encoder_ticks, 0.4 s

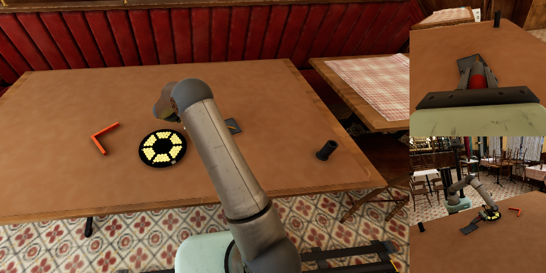R joints -23 56 3 82 -55 94 -35, 573 44 55, -9 -92 -37, -100 10 0, 30. Torso joints 405. Base. Camera 9 141 652, 63 -7 -77, -12 -99 0
1791,2684,2079,2976,1417,3113,1647,30,405,0,0,2048

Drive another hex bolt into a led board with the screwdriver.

1775,2699,2082,2929,1424,3145,1629,0,405,0,0,2048
